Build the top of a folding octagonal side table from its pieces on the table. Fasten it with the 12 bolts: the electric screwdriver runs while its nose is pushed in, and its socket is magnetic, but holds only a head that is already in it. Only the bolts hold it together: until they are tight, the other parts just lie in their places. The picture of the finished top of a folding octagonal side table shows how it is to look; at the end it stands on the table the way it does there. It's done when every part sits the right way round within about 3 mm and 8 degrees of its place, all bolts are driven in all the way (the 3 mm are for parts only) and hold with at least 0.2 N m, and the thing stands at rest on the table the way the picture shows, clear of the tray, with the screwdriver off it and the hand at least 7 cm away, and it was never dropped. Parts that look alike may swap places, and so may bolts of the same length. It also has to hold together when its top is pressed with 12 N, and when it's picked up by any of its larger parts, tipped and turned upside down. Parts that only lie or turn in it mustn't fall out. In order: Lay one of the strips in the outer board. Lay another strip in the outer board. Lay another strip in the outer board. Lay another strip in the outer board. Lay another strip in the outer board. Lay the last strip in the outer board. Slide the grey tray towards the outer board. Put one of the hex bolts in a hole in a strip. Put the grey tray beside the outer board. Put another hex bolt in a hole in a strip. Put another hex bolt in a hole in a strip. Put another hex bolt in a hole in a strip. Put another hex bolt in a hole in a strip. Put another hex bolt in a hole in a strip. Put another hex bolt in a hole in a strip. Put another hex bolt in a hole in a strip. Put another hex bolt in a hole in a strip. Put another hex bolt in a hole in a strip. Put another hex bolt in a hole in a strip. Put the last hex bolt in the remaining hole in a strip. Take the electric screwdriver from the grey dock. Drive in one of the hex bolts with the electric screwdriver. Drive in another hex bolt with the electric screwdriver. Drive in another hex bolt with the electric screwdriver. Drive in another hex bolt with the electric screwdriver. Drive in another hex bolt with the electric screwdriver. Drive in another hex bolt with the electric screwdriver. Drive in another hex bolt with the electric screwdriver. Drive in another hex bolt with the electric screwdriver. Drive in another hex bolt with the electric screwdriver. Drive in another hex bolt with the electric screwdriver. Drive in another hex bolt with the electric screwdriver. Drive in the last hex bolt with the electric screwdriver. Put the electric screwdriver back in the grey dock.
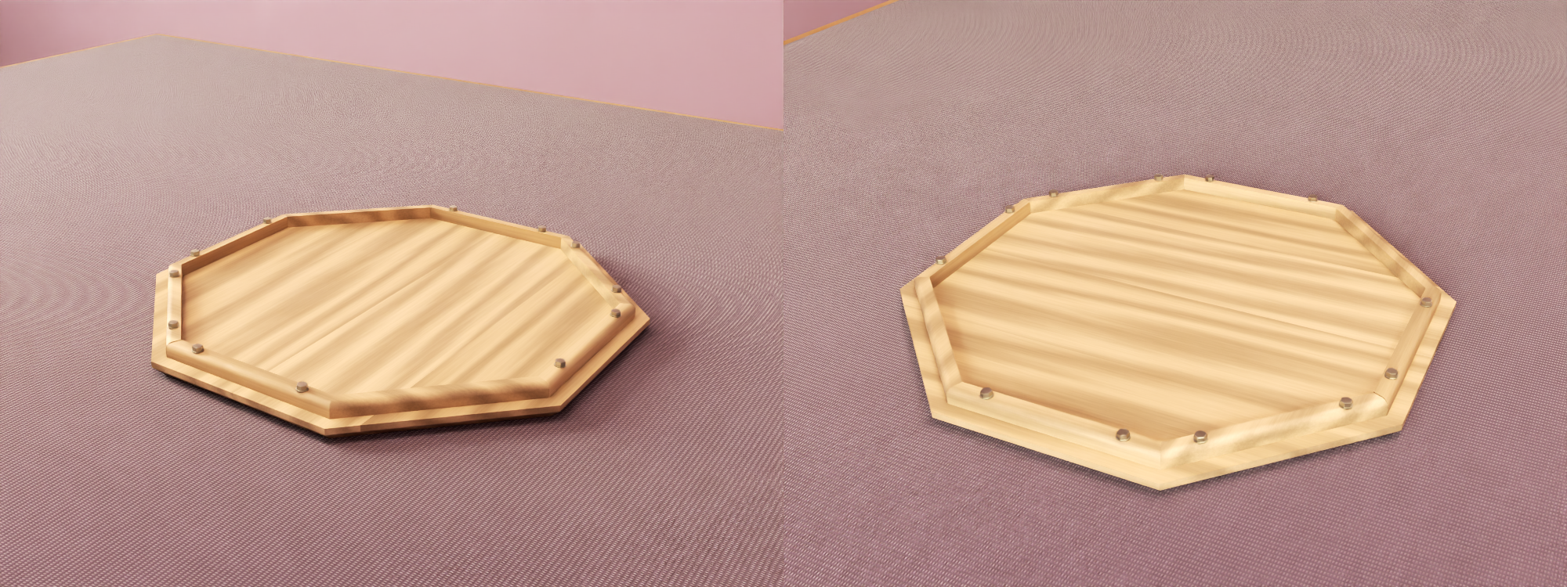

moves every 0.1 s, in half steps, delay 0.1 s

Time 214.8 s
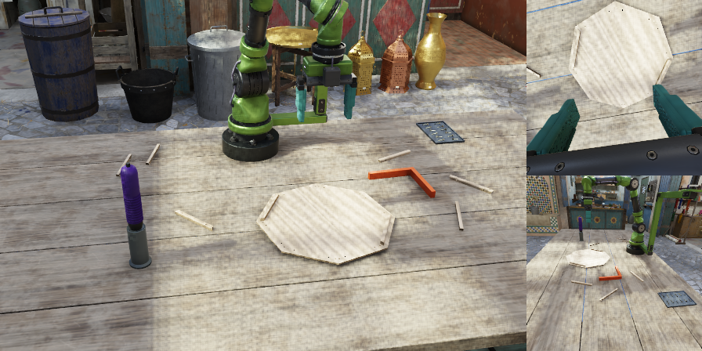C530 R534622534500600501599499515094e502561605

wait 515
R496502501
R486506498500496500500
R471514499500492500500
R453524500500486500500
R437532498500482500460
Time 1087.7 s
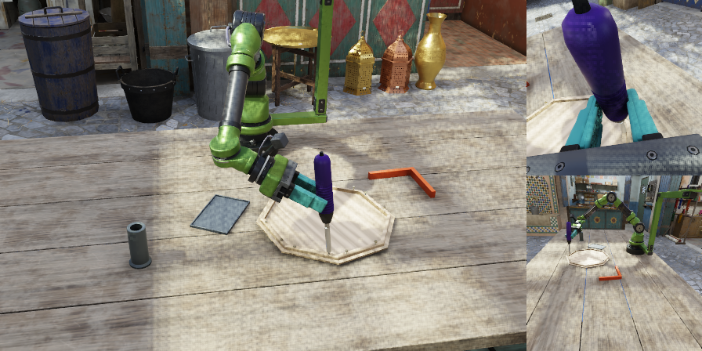C530 R534651496588542479478499402033e493582570

R512500496
R502500500500500502500
hold
hold
hold
hold
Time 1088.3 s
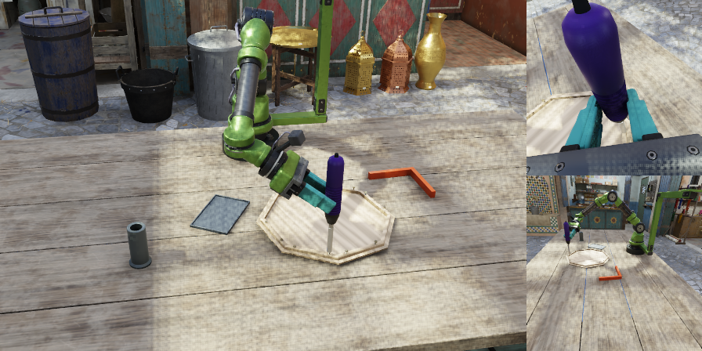C530 R537651495584551481478500402033e497581572

R500502500
R500504500
R500506502
R500508502
R500508500
R500510500
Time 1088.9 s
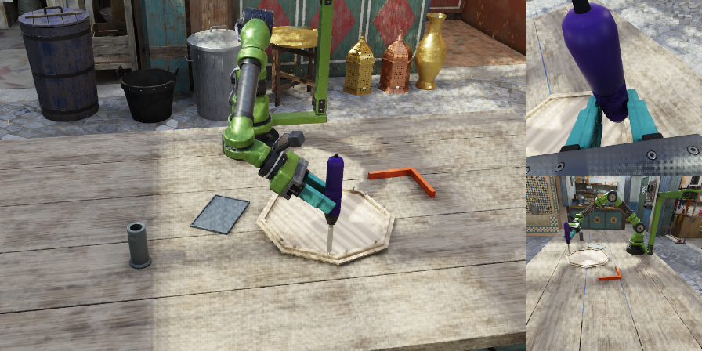C530 R537652495584551481478500402033e497581572

hold
hold
hold
R500508502
hold
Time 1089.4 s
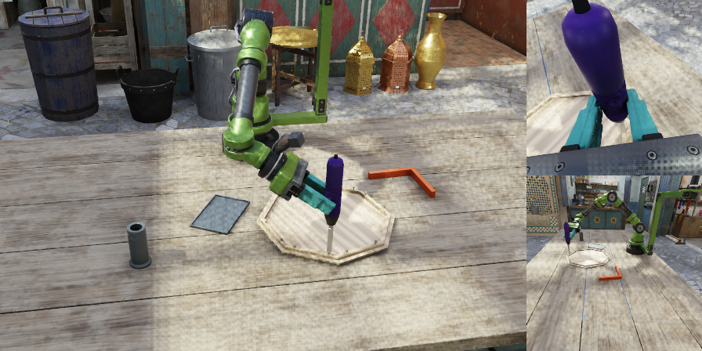C530 R537652495584551481478500402033e497581571

hold
hold
hold
hold
hold
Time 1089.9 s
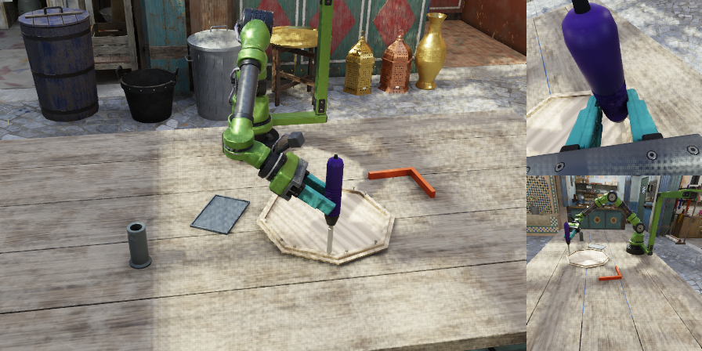C530 R537652495584551481478500402033e497581571

R500508500
hold
hold
hold
hold
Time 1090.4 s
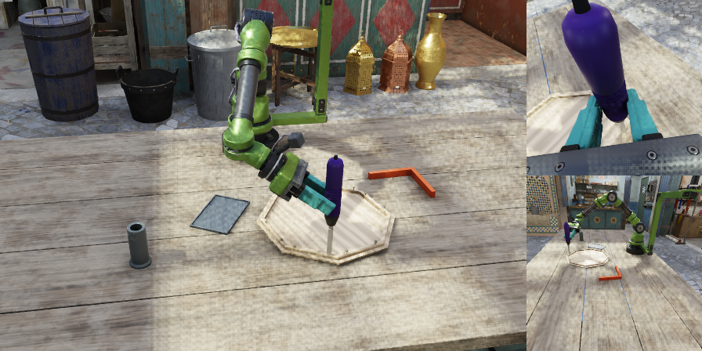C530 R537652495584551481478500402033e497582571

R500508502e510504496
hold
R500508502
R498508500
hold
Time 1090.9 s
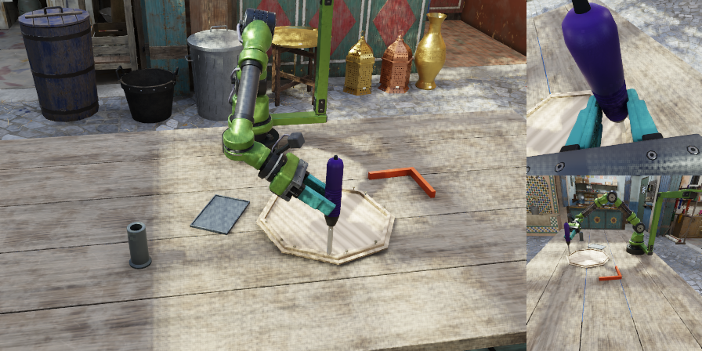C530 R537653495584551481478500402033e498582571

hold
hold
hold
R500508500
hold
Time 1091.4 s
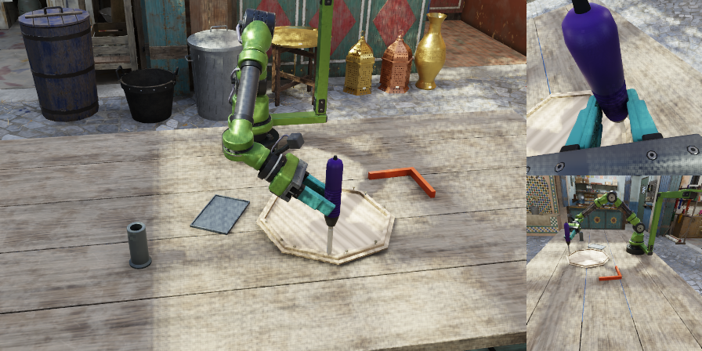C530 R537653495584550481478500402033e498582571

R500510500
hold
hold
hold
R500508502
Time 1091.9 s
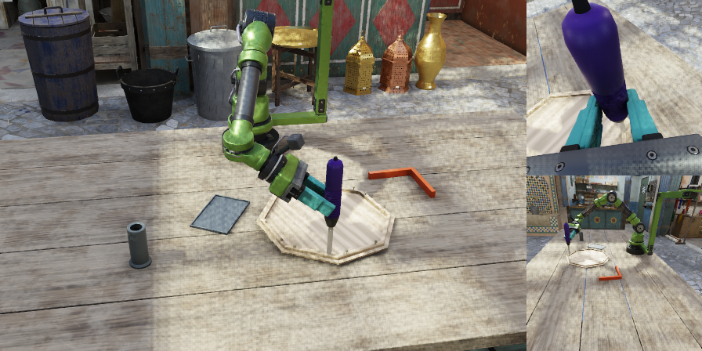C530 R537653495584551481478500402033e498582571

hold
hold
hold
R500508500
hold
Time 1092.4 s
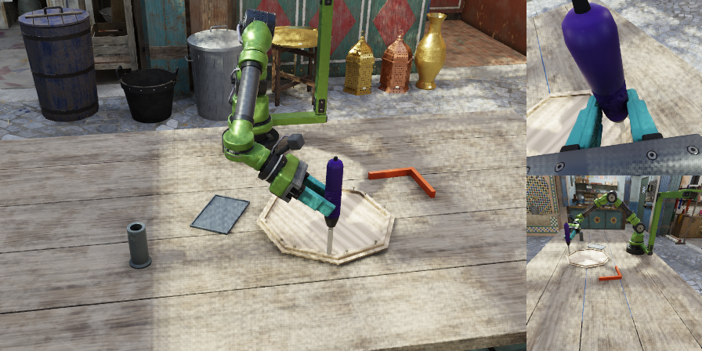C530 R537653495584551481478500402033e498582571

R500508500
hold
hold
R500508502
hold
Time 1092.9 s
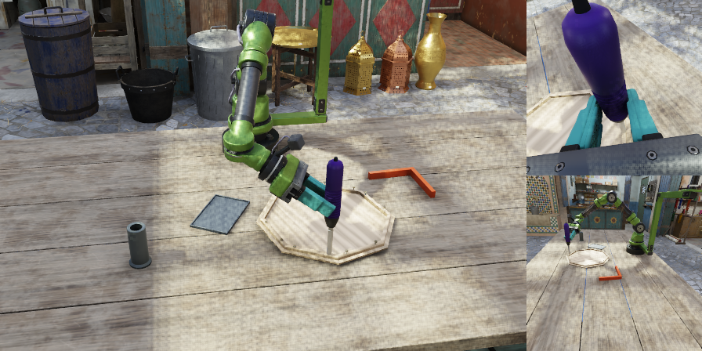C530 R537653495584551481478500402033e498582571

hold
hold
R500508500
hold
hold
hold
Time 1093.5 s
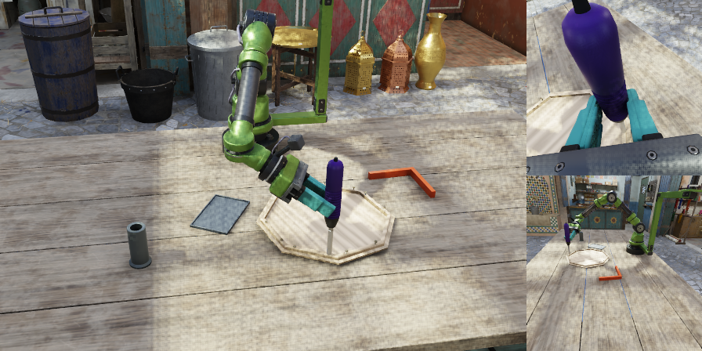C530 R537654495584551481478500402033e498582571

hold
hold
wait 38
R500504502
R500500502
R496498501502500498500
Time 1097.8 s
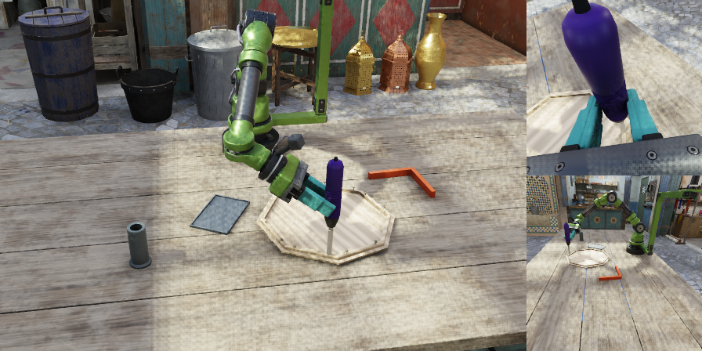C530 R537653495584551481478500402033e498582571

R492498499505500495500
R485500494508500488500
R476500492511500482500
R472502488514500475500
R469504487516500475500
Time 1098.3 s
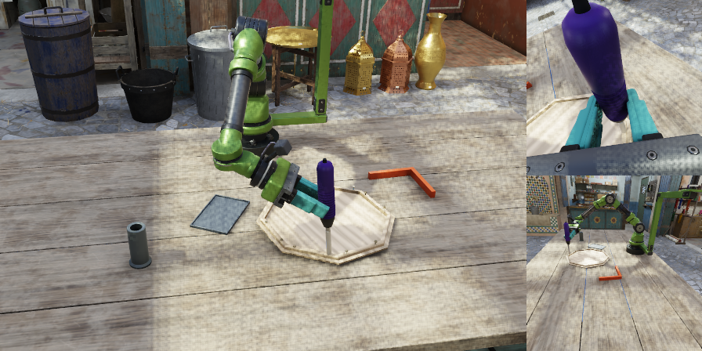C530 R533653493590541483479508403033e494585568

R471506486516500473500
R471508486516500473500
R474510488514500475500
R478510489513500478500
R485504492508500487500
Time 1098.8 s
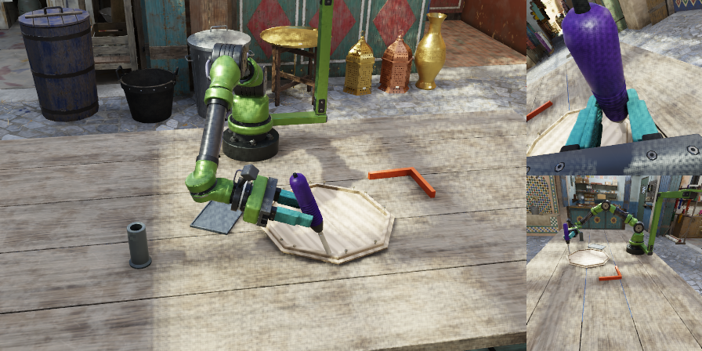C530 R526655490597519488483526405033e481598560

R495496497
R502486500
R504478499
R514470498497500505500
R528466497495500509500
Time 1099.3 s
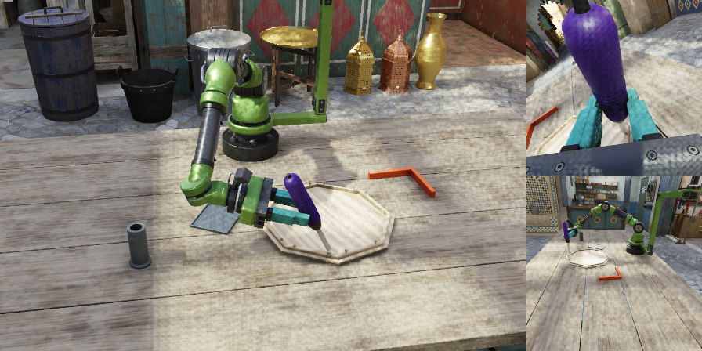C530 R525652489598516488484529406033e479600559

R538470498494500513500
R538482498492500513500
R530496497492500512500
R522506498495500507500
R514510498499500504500
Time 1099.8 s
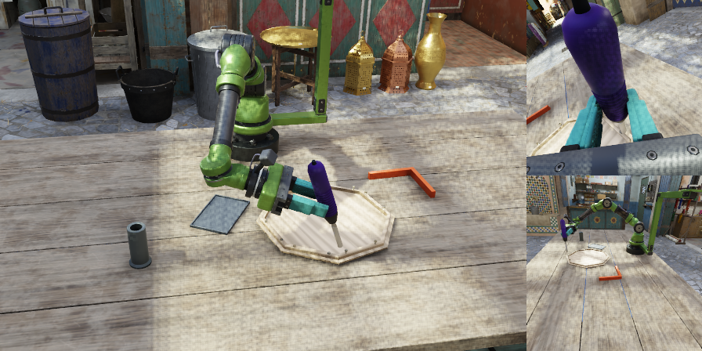C530 R534648488595527487481521404033e486593562

R506510499498500502500
R502508500
R500508500
hold
hold
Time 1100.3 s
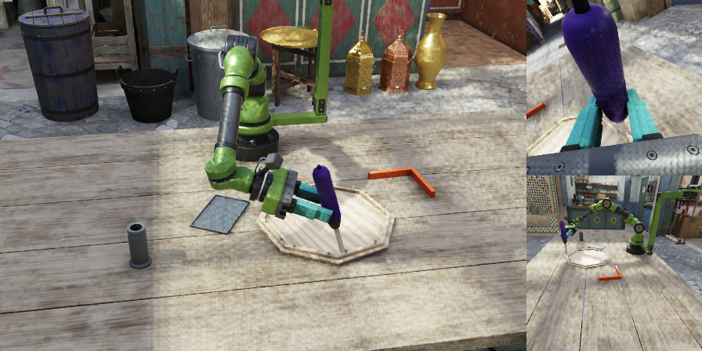C530 R535651488595528487481520404033e488594562

hold
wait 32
R500500502502502500500
R501500504502506500500
R505498505502514502500
R505498507505518503500
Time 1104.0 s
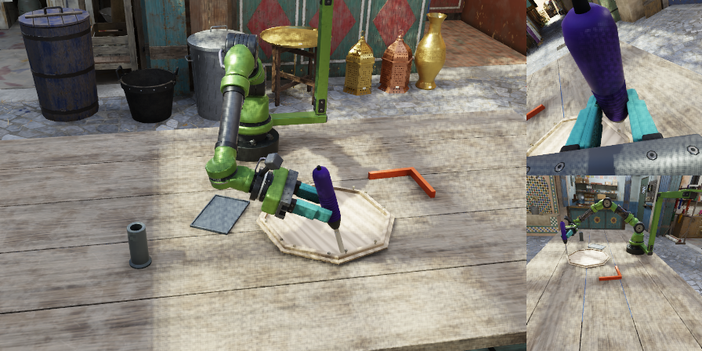C530 R535651489594529484477521405033e489593562

R506498509507520503500
R504500510507520503500
R505500507504516501500
R503500506504512501500
R503498504502508502500
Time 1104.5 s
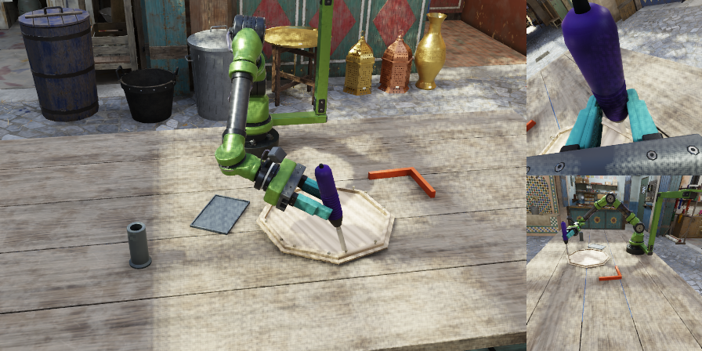C530 R537651491589532469461525411033e493584568

R502498502502506500500
R502500500
R500502502
R500504502
R500504500
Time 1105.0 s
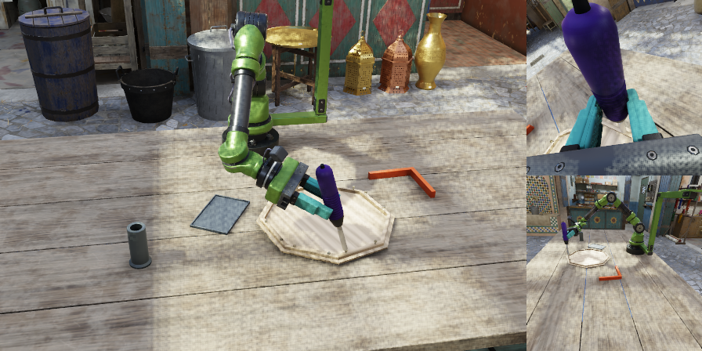C530 R537652491588533467457526413033e494583570

R502502500
R502502502
R505502503
R505502505500500502500
R511498506495500509500
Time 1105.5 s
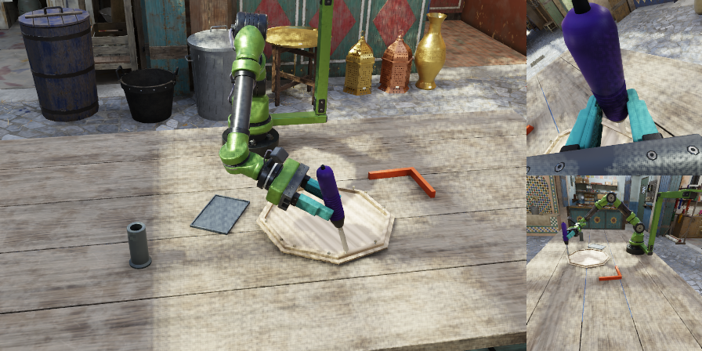C530 R538652491588533466457526413033e494583570

R520494511491500518500
R527494514488500524500
R527496516488500524500
R527498514488500524500
R524498512487500522500
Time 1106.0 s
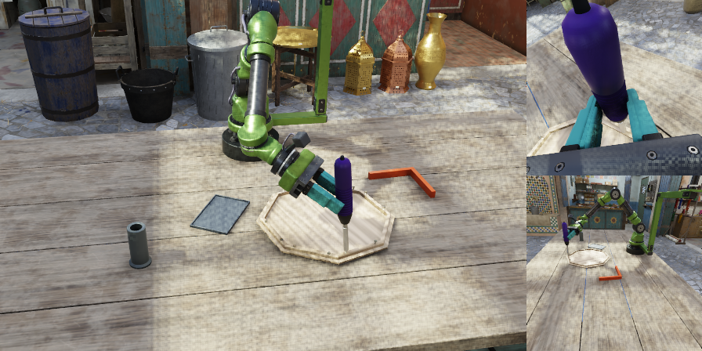C530 R544651495580546462453508412033e500577576

R517498507492498515500
R507498503
hold
hold
hold
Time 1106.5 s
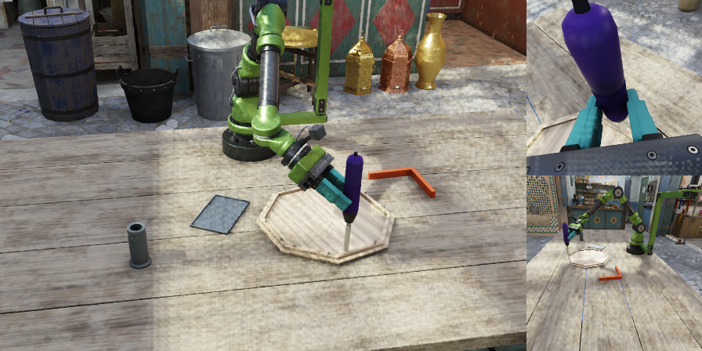C530 R547651496576551460454500411033e504574581

hold
R500500500
R500502500
R500504502
R500506502
R500508500
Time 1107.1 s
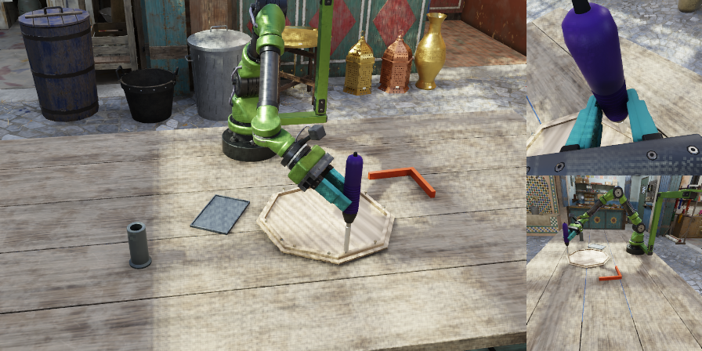C530 R546651496576551460454499411033e504574580

R500510500
hold
hold
R500508500
hold
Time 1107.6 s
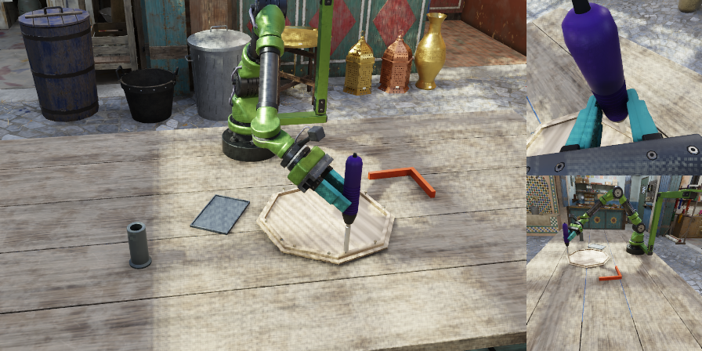C530 R546652496576551460454500411033e504574580

hold
R500508500
hold
hold
hold
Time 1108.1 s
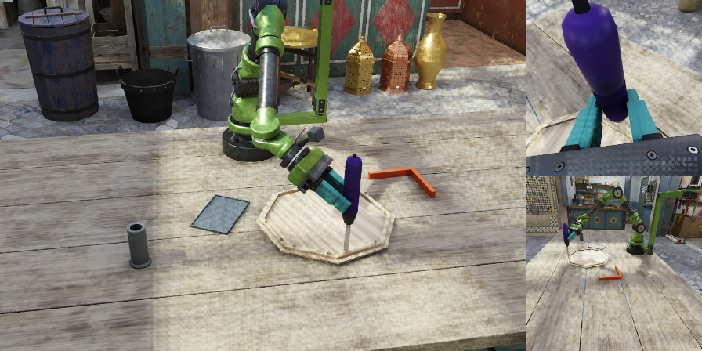C530 R546652496576551460454500411033e504575580

R500508500
hold
hold
R500508500
hold
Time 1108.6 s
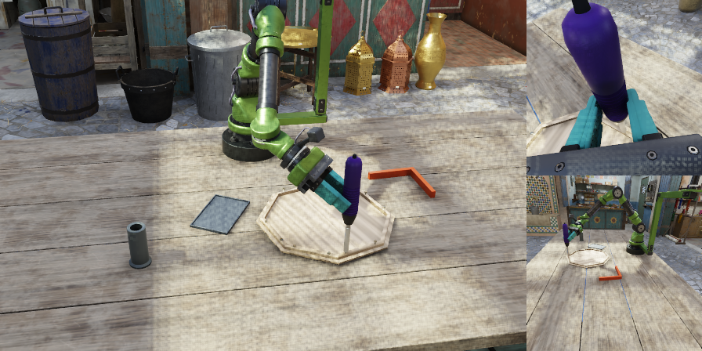C530 R546652496576551460454500411033e504575580

hold
R500508500
hold
hold
hold
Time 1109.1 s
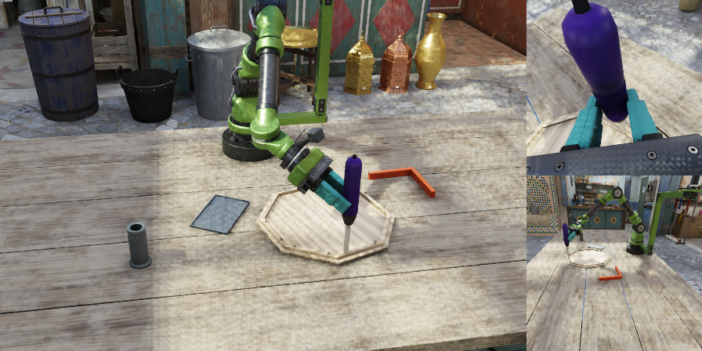C530 R546652496576551460454500411033e504575580

hold
R500508500
hold
hold
R502508500
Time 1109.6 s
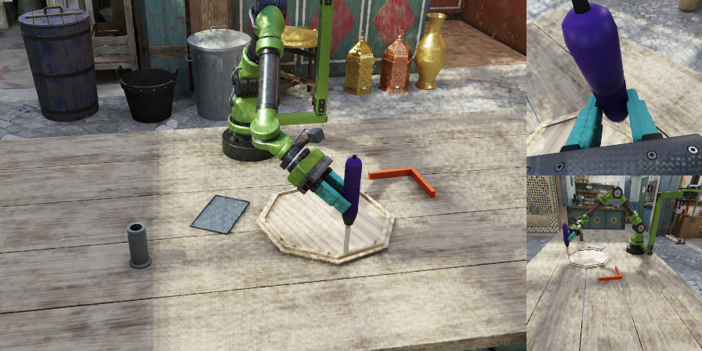C530 R546653496576551460454500411033e504575580

hold
R500508502
hold
R500508500
hold
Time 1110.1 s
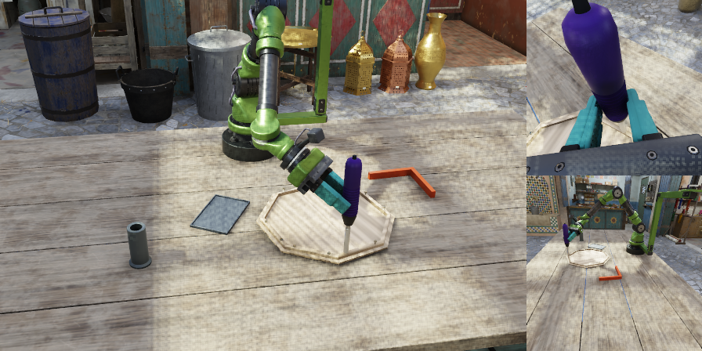C530 R546653496576551460454500411033e504575580

hold
R500508502
hold
R500508500
hold
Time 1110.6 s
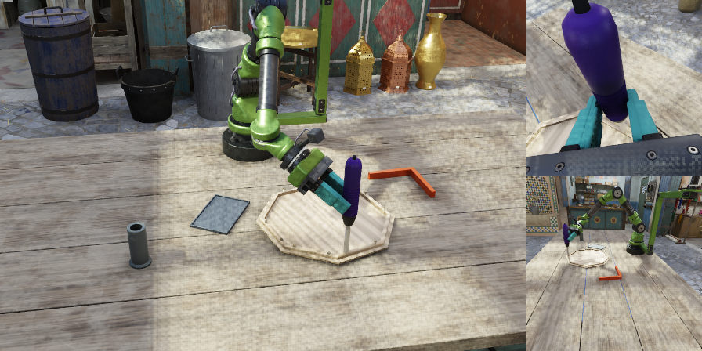C530 R546653496576551460454500411033e504575580

hold
hold
R500508500
hold
hold
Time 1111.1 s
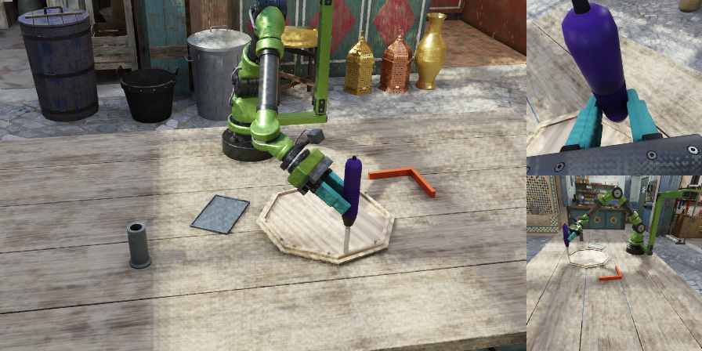C530 R546653496576551460454500411033e504575579

R500508502
hold
hold
hold
hold
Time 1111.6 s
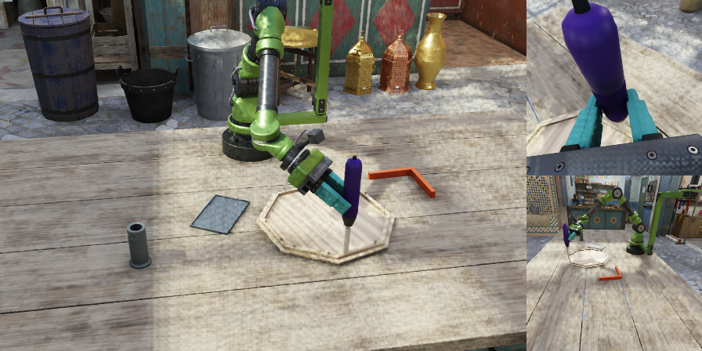C530 R546653496576551460454500411033e504575579

hold
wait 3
R500504500
R500502500
R496500501504500497500
R492498499505500495500
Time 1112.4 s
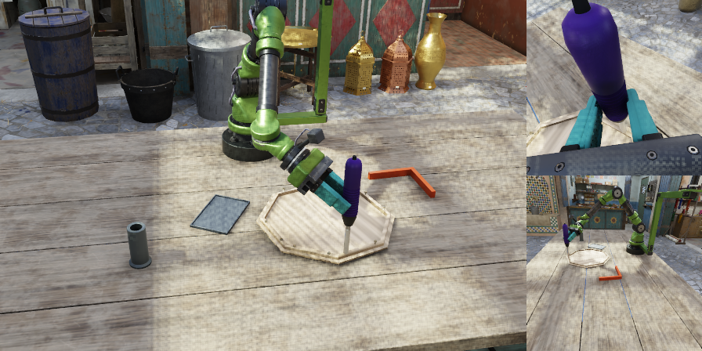C530 R546653496576551460454500411033e504575579

R487500494508500488500
R478502489511502482500
R473504486514502475500
R471506486516500473500
R471508486516500473500
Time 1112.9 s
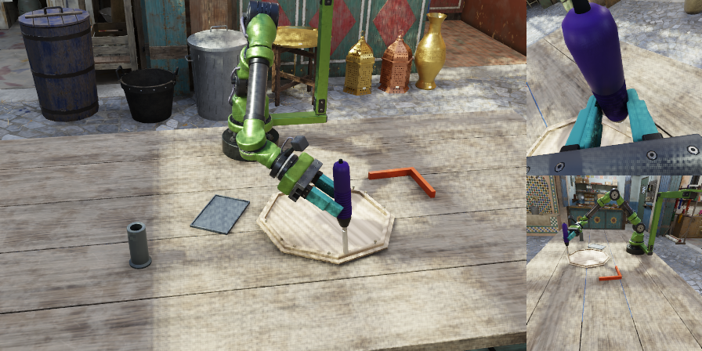C530 R542653493583542463454514412033e499579574

R471510486514500473500
R474510488514500475500
R478510489513500480500
R487504492508500488500
R495496497
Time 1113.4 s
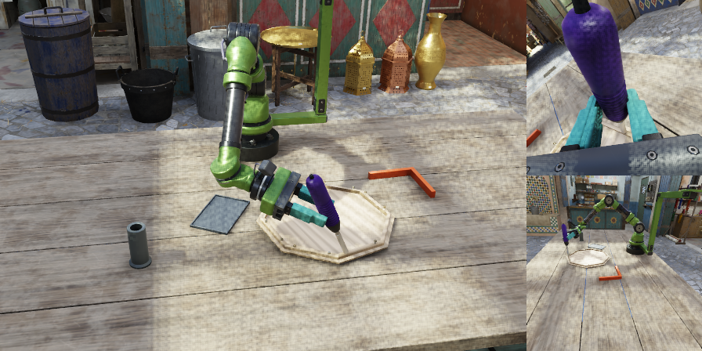C530 R534655490592524468461535415033e489589565

R500484500
R502474502
R513468506496494501500
R530466511490488504500
R548472518487482506500
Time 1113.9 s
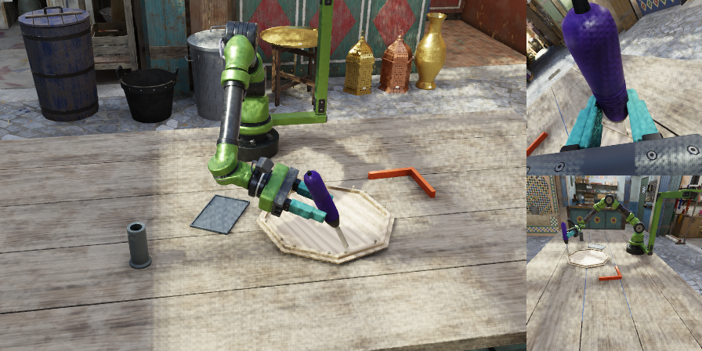C530 R535651490592524470463536415033e489587566

R560482522485478507500
R559492523485478507500
R548496520487482506500
R533504515491488506500
R522508511494492503500
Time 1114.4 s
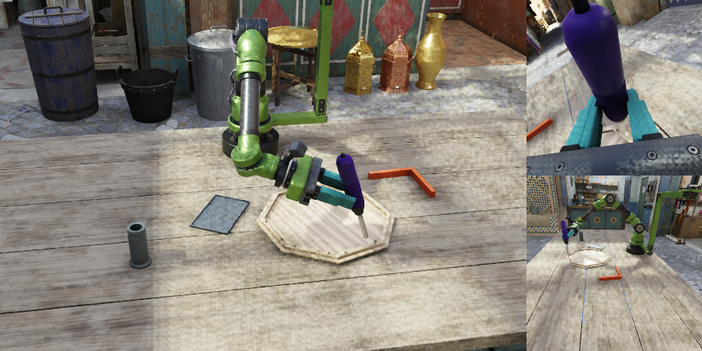C530 R549647496595527484477523405033e495585568

R513512506496494501500
R507512503
R502510500
R500506500
R500502498
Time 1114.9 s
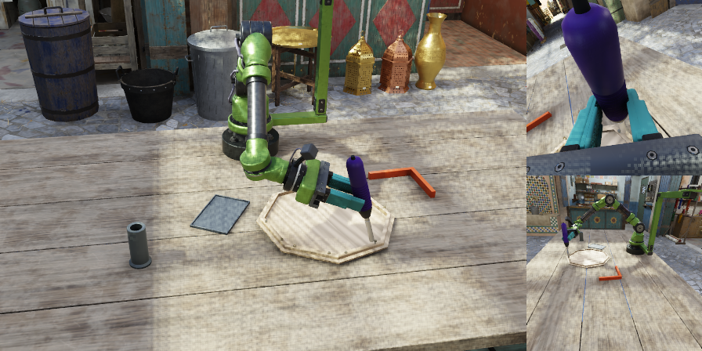C530 R553650497595528487481520404033e496587567

hold
R500498500
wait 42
R500498502
R505500507
R508500513
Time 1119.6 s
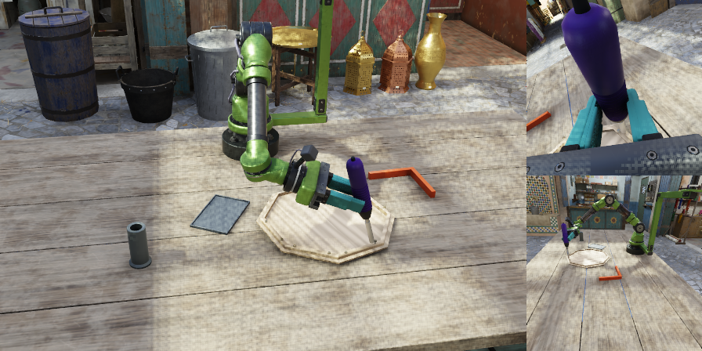C530 R553651497595528487481520404033e496587566

R508500513
R508500509
R505500505
R502502502
R500504500
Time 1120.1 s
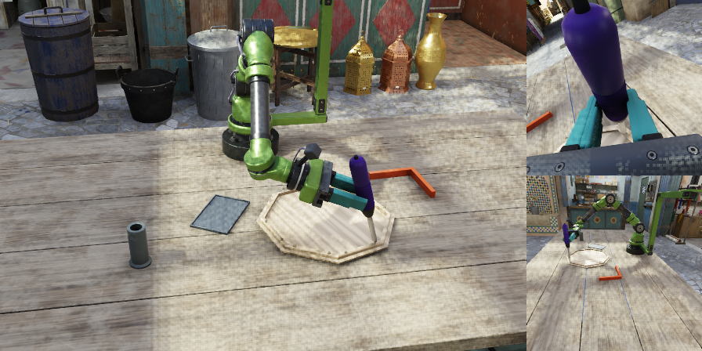C530 R555651500595528487481520404033e497586568

R500504500
R500502502
R503500504
R505500503
R507500503498500502500
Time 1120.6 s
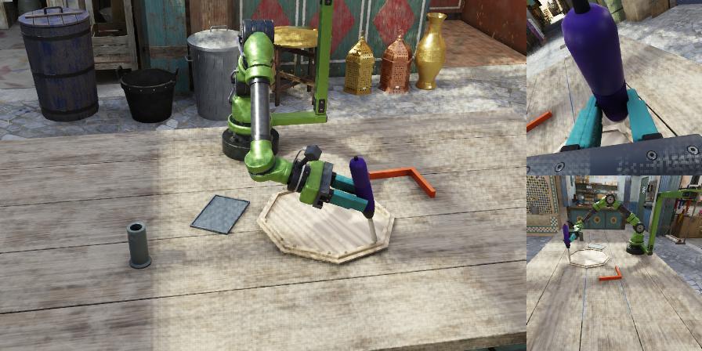C530 R555652500595528487481520404033e497586567

R513498506494500511500
R520496511491500520500
R527496514488500524500
R527498514488500524500
R525500514488500524500
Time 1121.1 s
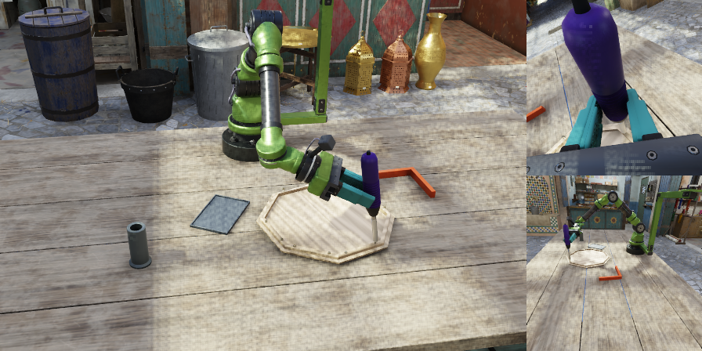C530 R559651502591539484479511403033e503581573

R520500513489500522500
R512500508
R501500504498500502500
hold
R500500500
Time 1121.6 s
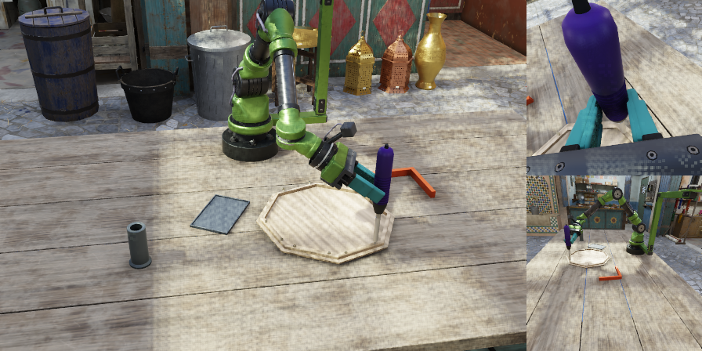C530 R564651505584550481478500403033e508577579

hold
hold
R500502500
R500504500
R500506500
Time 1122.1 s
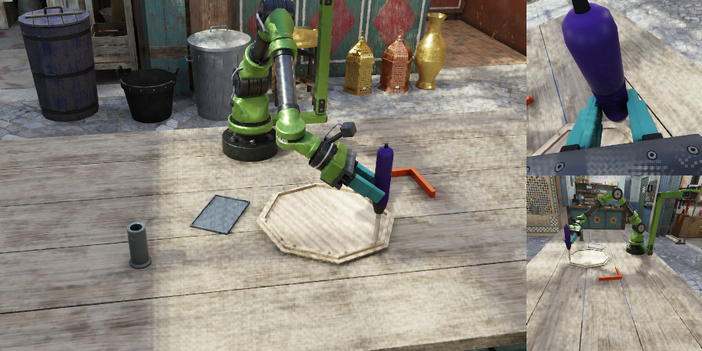C530 R564651505584550481478500403033e508577579

R500508502500500502500
R502508502
R500508502
R500508500
hold
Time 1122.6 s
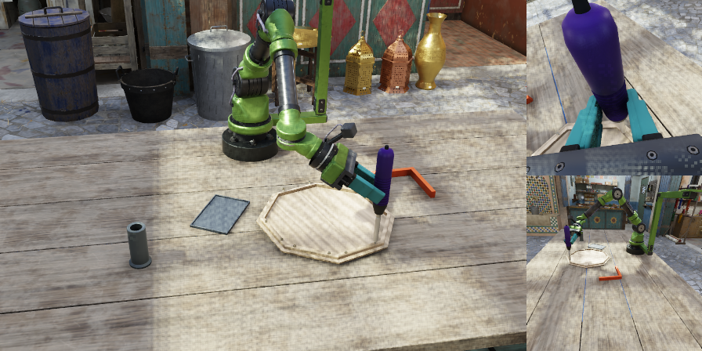C530 R564652505584551481478500403033e508577579

hold
R500508502
hold
hold
hold
